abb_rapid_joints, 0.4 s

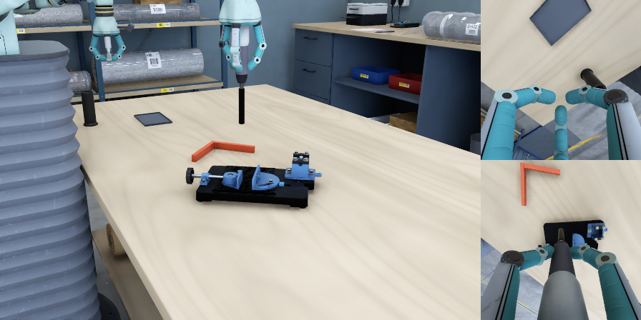R joints 117 43 -120 86 -99 95 -103, 549 -305 272, 2 2 -100, 34 -94 -1, 21, tips 0 -20 145, 15 12 145, -15 7 145. L joints 74 73 -68 115 -133 120 -100, 403 399 200, -1 0 -100, -17 -99 0, 17, tips 0 16 133, 15 -9 133, -14 -8 133. Torso joints 365. Base. Camera 51 -1278 438, 43 84 -34, 89 -46 -1
T_ROB_R: MoveAbsJ [116.5,43.3,-119.5,86.1,-98.7,95.2,-102.8], vmax, fine, tool0;
T_ROB_R: g_MoveTo 20.6;
T_ROB_R: Set_thumb [0.0,-19.5,145.5];
T_ROB_R: Set_index [15.2,11.5,145.5];
T_ROB_R: Set_middle [-14.6,7.2,144.9];
T_ROB_L: MoveAbsJ [73.8,73.1,-68.5,114.9,-133.0,120.3,-100.2], vmax, fine, tool0;
T_ROB_L: g_MoveTo 16.6;
T_ROB_L: Set_thumb [0.0,16.1,132.6];
T_ROB_L: Set_index [14.5,-8.6,132.7];
T_ROB_L: Set_middle [-13.9,-7.8,132.6];
Set_torso [364.7];
Set_base [0.0,0.0,0.0];

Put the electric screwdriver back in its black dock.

T_ROB_R: MoveAbsJ [116.6,43.4,-119.5,86.2,-98.8,95.2,-102.8], vmax, fine, tool0;
T_ROB_R: g_MoveTo 6.0;
T_ROB_R: Set_thumb [0.0,4.5,131.5];
T_ROB_R: Set_index [-13.8,-7.8,123.3];
T_ROB_R: Set_middle [14.0,-8.5,124.1];
T_ROB_L: MoveAbsJ [73.8,73.1,-68.5,115.0,-133.0,120.4,-100.1], vmax, fine, tool0;
T_ROB_L: g_MoveTo 16.5;
T_ROB_L: Set_thumb [0.0,16.3,132.7];
T_ROB_L: Set_index [14.6,-8.7,132.6];
T_ROB_L: Set_middle [-13.6,-8.0,132.8];
Set_base [-1.4,112.5,0.1];
